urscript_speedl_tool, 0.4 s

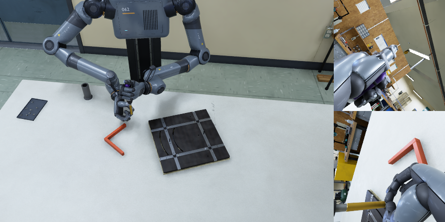R -169 997 911, 84 -6 -54, -41 57 -71, 0, tips 17 39 107, 24 50 109, 6 44 68, -13 42 60. L -224 813 919, -97 -26 -2, -8 22 97, 0, tips 69 -94 79, 25 -47 84, 6 -36 73, -13 -37 73. Base. Camera 1087, 0 73 69, 100 0 0

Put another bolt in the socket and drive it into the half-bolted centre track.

speedl(in_tool([0.000, 0.000, 0.000, 0.00, 0.00, 0.00]), a=5) # right
rq_move(255) # right
set_thumb([0.000, 0.000, 0.000]) # right
set_index([0.000, 0.000, 0.000]) # right
set_middle([0.000, 0.000, 0.000]) # right
set_ring([0.000, 0.000, 0.000]) # right
speedl(in_tool([-0.003, -0.001, 0.001, 0.00, 0.00, 0.00]), a=5) # left
rq_move(255) # left
set_thumb([0.000, 0.000, 0.000]) # left
set_index([0.000, 0.000, 0.000]) # left
set_middle([0.000, 0.000, 0.000]) # left
set_ring([0.000, 0.000, 0.000]) # left
set_base([0.000, 0.000, 0.000])
